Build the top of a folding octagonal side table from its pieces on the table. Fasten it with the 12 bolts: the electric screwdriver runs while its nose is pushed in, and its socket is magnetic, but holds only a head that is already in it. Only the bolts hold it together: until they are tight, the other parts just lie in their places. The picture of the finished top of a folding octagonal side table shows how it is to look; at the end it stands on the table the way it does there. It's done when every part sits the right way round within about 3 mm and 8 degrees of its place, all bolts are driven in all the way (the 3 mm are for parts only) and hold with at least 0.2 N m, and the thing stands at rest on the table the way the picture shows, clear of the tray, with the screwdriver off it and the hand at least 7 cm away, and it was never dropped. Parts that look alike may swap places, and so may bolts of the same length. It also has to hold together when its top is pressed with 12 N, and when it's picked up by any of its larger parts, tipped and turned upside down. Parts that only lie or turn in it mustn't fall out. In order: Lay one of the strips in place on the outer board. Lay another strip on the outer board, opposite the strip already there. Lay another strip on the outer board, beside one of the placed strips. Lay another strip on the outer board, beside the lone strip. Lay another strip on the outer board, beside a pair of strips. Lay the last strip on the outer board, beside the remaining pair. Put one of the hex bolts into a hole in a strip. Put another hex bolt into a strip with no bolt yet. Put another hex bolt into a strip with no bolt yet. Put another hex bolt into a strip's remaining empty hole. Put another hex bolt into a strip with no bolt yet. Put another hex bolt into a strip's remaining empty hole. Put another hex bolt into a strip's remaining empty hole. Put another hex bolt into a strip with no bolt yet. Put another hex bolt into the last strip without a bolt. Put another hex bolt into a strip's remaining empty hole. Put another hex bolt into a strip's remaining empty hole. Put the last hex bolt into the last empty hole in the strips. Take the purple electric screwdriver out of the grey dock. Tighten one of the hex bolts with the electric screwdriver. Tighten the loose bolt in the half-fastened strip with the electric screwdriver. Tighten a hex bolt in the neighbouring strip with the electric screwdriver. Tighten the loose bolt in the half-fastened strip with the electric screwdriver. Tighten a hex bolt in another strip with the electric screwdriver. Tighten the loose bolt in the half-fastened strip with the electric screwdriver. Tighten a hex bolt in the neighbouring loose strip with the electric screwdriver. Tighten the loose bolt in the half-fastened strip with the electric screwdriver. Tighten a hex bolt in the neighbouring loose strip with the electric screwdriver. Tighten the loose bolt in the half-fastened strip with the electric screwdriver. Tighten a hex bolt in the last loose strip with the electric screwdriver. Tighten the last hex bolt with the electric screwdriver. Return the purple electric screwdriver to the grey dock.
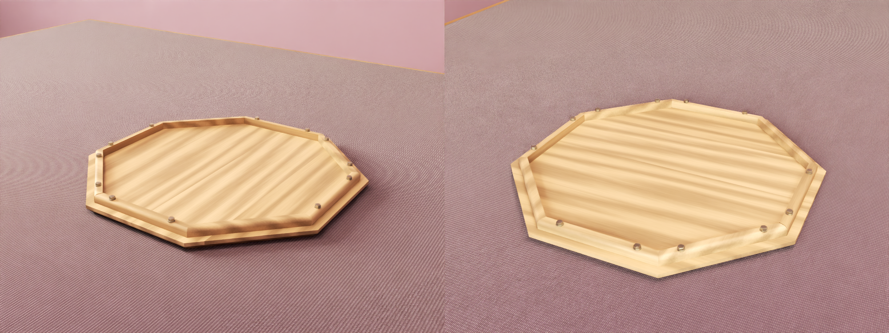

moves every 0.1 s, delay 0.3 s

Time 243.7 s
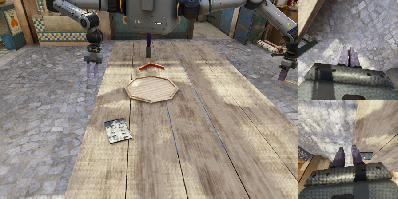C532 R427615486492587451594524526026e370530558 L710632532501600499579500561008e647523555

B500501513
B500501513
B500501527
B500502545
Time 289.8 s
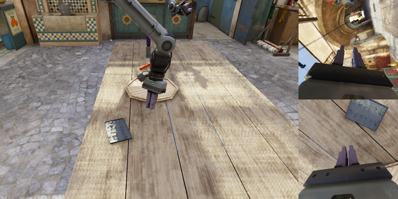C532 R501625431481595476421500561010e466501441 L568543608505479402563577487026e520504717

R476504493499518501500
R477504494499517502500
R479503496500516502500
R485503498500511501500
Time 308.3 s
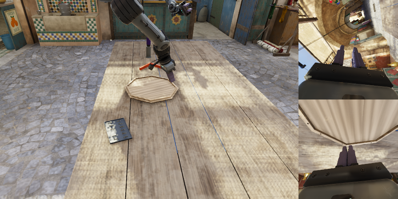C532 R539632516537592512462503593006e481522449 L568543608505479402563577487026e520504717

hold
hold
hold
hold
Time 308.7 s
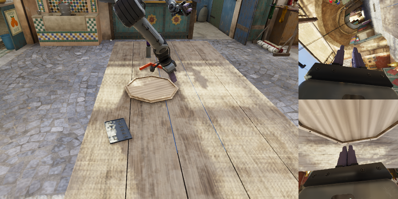C532 R542634519542590514464502593006e483525451 L568543608505479402563577487026e519504717

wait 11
R500502500
R499504500
R498505499
R499505499
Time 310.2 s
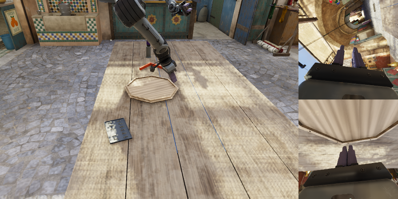C532 R542634519542590514464503593006e483525451 L568543608505479402563577487026e519504717

R499505500
R499505500
R499506500
R500506500
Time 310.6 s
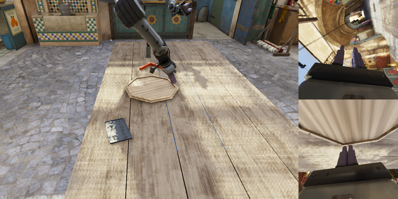C532 R541636518542590514464503593006e483526452 L568543608505479402563577487026e519504717

R500504500
R500503500
R500502500
R500501501
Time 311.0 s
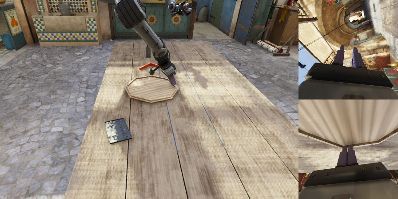C532 R541639518542590514464503593006e483527452 L568543608505479402563577487026e519504717

R500501500
hold
R500501500
R500502500
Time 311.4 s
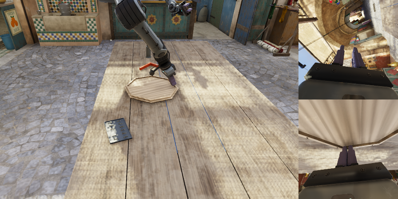C532 R541640519542590514464502593006e484528453 L568543608505479402563577487026e519504717

hold
R500501500
R500501500
R500501500
R500501500
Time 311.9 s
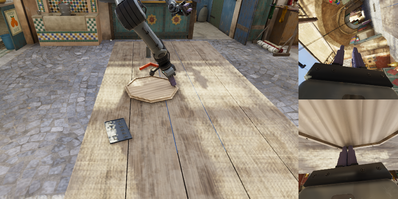C532 R541640518542590514464502593006e484528453 L568543608505479402563577487026e519504717

R500501500
R500501500
R500502499
R500503499
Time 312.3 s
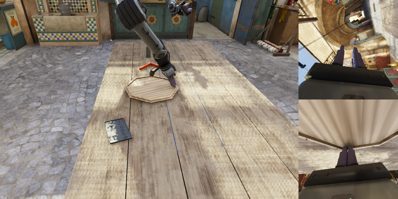C532 R541641518542590514464502593006e484528453 L568543608505479402563577487026e519504717

R500503500
R500503500
R500502500500500500514
R500500500500500500510
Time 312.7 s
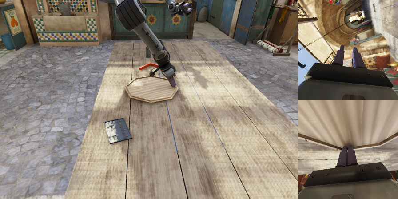C532 R541642518542590514464502593006e484529453 L568543608505479402563577487026e519504717

hold
hold
hold
hold
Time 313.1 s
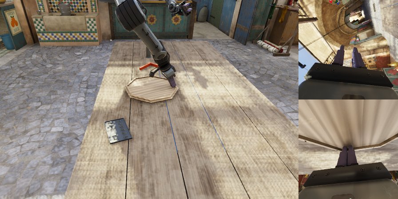C532 R541642518542590514464502593006e484529454 L568543608505479402563577487026e519504717

hold
hold
hold
hold
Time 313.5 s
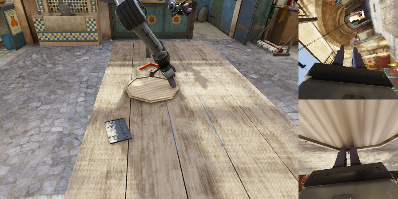C532 R541642518542590514464502593016e484529454 L568543608505479402563577487026e519504717

R500501500
hold
hold
hold
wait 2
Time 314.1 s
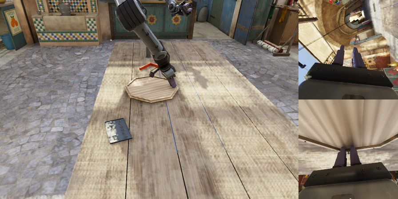C532 R541642519542590514464502593016e484529454 L568543608505479402563577487026e519504717

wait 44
R500499500
R500496500
R500494501
Re488506499
Re479513500
Re478514501
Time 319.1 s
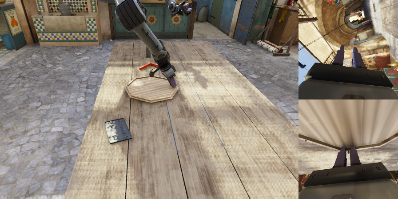C532 R541641518542590514464502593016e484529453 L568543608505479402563577487026e519504717

Re480513502
Re480513503
Re480513504
R500500500e480514505
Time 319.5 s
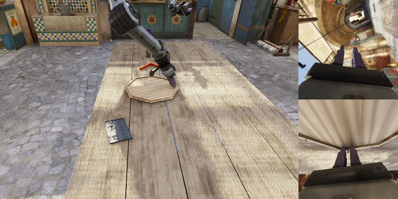C532 R541641519542590514464502593016e477533453 L568543608505479402563577487026e519504717

Re480514506
Re480514507
Re480515509
Re479515510
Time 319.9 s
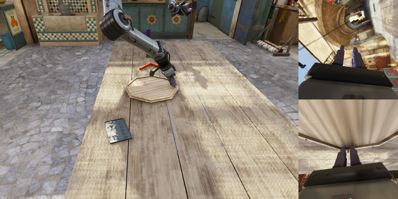C532 R541641519542590514464502593016e468539455 L568543608505479402563577487026e519504717

Re479515512
Re479516514
Re479517516
Re479517518
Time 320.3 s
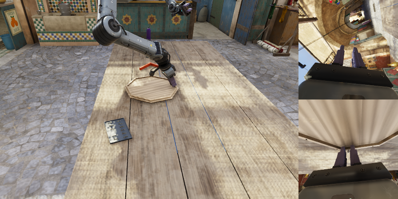C532 R541641519542590514464502593016e459545459 L568543608505479402563577487026e519504717

Re479517521
Re479518524
Re479518527
Re480517530
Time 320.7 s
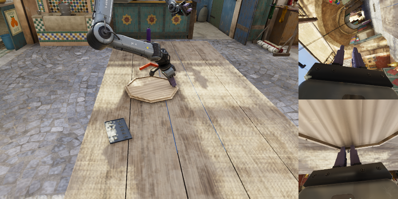C532 R541641518542590514464502593016e449553466 L568543608505479402563577487026e519504717

Re482517532
Re484517534
Re485516537
Re487514539
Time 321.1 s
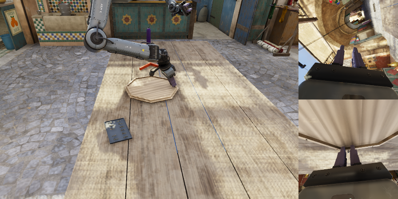C532 R541641519542590514464502593016e440560478 L568543608505479402563577487026e519504717

Re490513541
Re493511542
Re495509543
Re498508544
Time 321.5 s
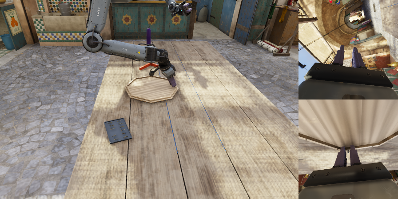C532 R541641519542590514464502593016e433567494 L568543608505479402563577487026e519504717

R499497499499500500494e498505538
R495490497497500499500
R490484492495501498500
R481482485491501498500
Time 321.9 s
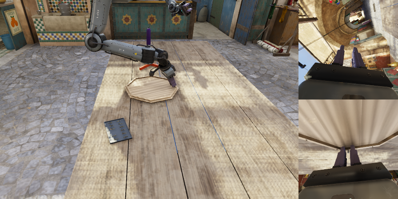C532 R541641519541590514464502593016e431572513 L568543608505479402563577487026e519504717

R474483480487501497500e462481480
R469486478484501497500
R467488476483502498500
R465489473483503499500e473473468
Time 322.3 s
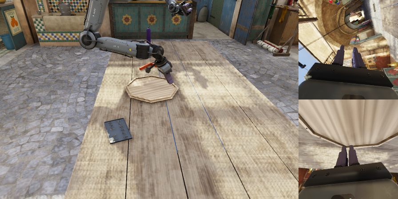C532 R534634514544590504464513593010e424569515 L568543608505479402563577487026e519504717

R464491472483504500500
R464494472483506502500
R466496470483507504500
R468499467484507507500
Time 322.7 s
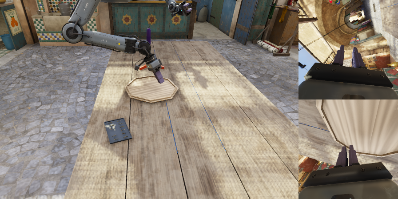C532 R519628502546587480468537587010e408558502 L568543608505479402563577487026e519504717

R469501466485507509500
R471502466486508510500
R473502467488509511500e507513520
R476501467490508513500e508516530
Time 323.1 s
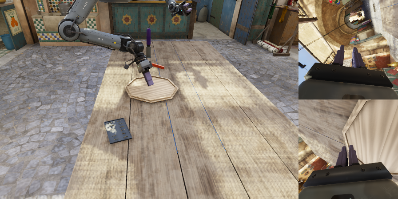C532 R504627488536582456472554579010e404553498 L568543608505479402563577487026e519504717

R478501466491508514500e513520538
R480501466493509515500e521523540
R483501466495509516500e530523537
R486501466496508516500e538523536
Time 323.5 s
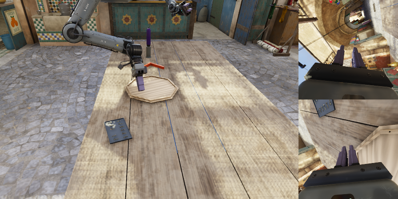C532 R492627473516578440470562573010e406558506 L568543608505479402563577487026e519504717

R487501466498508516500e547524540
R488502468500508516500e557522540
R489504469501507517500e565518531
R492505469502507517500e569513518
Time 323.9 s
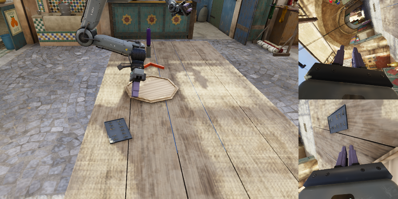C532 R483627458490575434464559572010e418567522 L568543608505479402563577487026e519504717

R494505470504507517500e571509505
R496507470505506516500e568504493
R497509470506506516500e564499482
R498509470507505516500e560494471
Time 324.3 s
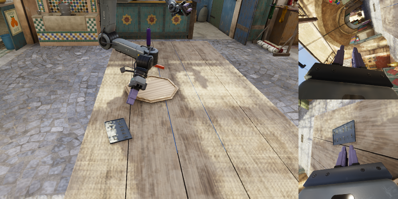C532 R478629444465570439459547578010e444575534 L568543608505479402563577487026e519504717

R500509470509505515500e555489463
R500511470510505514500e552484455
R500512471510505513500e547479450
R500511475509504511500e538475450
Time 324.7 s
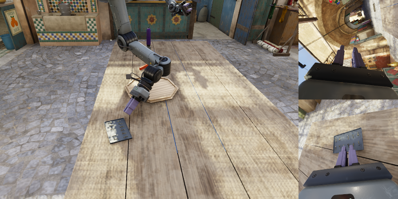C532 R475632430443565449457529585010e471575526 L568543608505479402563577487026e519504717

R500509479508503509500
R500508484507502507500
R500506489505501504500
R501504495503501502500
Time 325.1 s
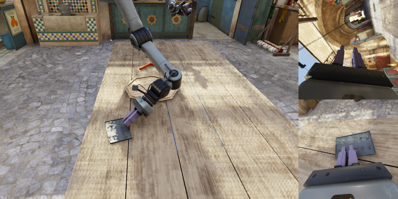C532 R474637419428558463459508591010e492566505 L568543608505479402563577487026e519504717

R501503499
R501501499501500500500
hold
hold
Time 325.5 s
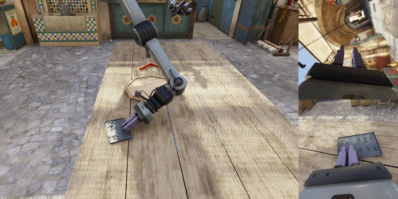C532 R474639415424556468461500592010e497554485 L568543608505479402563577487026e519504717

hold
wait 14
R499500500
R497500499500501500500
R495501498
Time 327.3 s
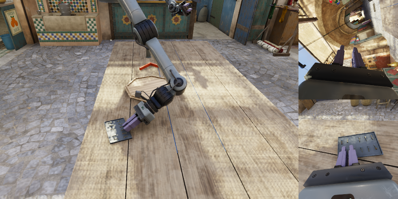C532 R474639414424556468461499592010e498553483 L568543608505479402563577487026e519504717

R495500497
R495500498500501500500
R495501499
R495501497500501500500
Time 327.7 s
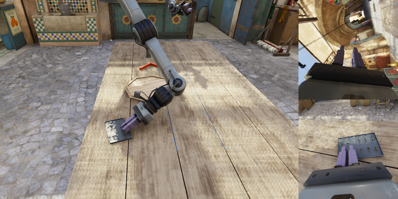C532 R473639414423556469462499592010e497552482 L568543608505479402563577487026e519504717

R495501497
R496500497500501500500
R496501498
R495501498500501500500
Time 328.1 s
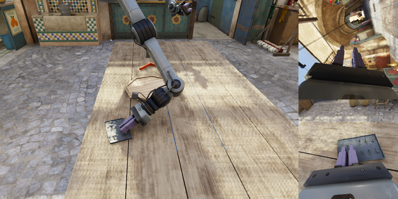C532 R470640413423556470463499593010e496551480 L568543608505479402563577487026e519504717

R495501498
R495501497500501500500
R496501498
R496500498500501500500
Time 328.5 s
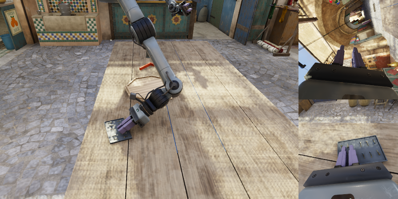C532 R468640412422556471464499593010e495549476 L568543608505479402563577487026e519504717

R495501498
R494500498500501500500
R494500498
R495501497500501500500
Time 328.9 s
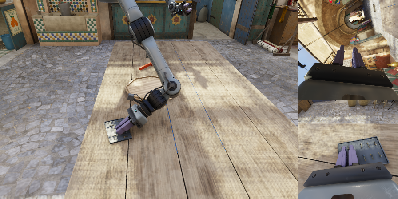C532 R467640411422556472465499594010e494549474 L568543608505479402563577487026e519504717

R496501497
R496500497500501501500
R496501498e497497496 Le500500500
R496502498500501500500
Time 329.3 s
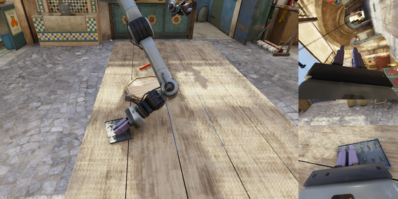C532 R464640410422556472466499594010e493549473 L568543608505479402563577487026e519504717

R495502500
R498504501
R500504501
R500503499
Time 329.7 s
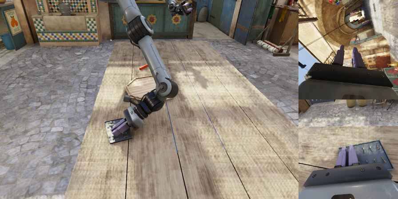C532 R462641409422556474468499595010e491548472 L568543608505479402563577487026e519504717

R500503499
R500503500
R500503501
R500503500
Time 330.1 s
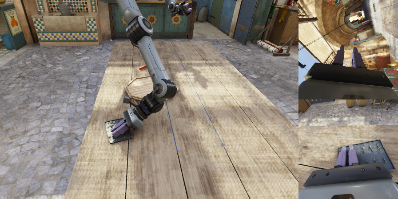C532 R462642409421556474468499595010e491548472 L568543608505479402563577487026e519504717

R500500500500500500500
hold
hold
hold
